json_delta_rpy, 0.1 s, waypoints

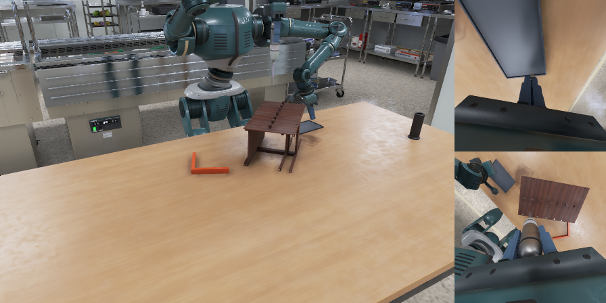R 378 37 417, 1 1 -100, 92 -40 0, 34. L 306 321 37, 11 33 -94, -95 32 0, 2. Base. Camera 1476 -726 621, -79 41 -45, 46 89 0

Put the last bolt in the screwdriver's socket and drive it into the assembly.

{"right": {"position": {"x": -0.6, "y": -0.6, "z": 1.1}, "rotation": {"roll": 0.1, "pitch": 0.1, "yaw": 0.0}, "grip": 0.00}, "left": {"position": {"x": -0.1, "y": 0.2, "z": -0.9}, "rotation": {"roll": -0.4, "pitch": 0.2, "yaw": 0.0}, "grip": 0.00}, "base": {"forward": -0.1, "left": 0.2, "turn_left": 0.0}}
